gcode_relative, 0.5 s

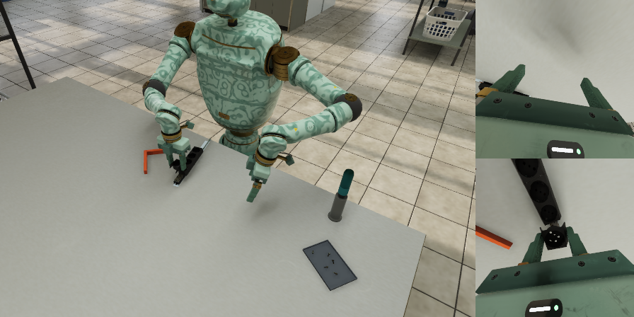R 526 52 78, 0 6 -100, -11 99 6, 45. L 489 354 112, 11 -25 -96, 88 48 -3, 110. Base. Camera 1176 735 866, -65 -42 -63, -56 83 3

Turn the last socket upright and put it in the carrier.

T1 G91 G1 X5.8 Y3.9 Z-23.1 A-2.6 B0.1 C6.3 S35.0
T2 G91 G1 X18.2 Y110.0 Z-14.8 A13.7 B-2.5 C-20.5 S110.0
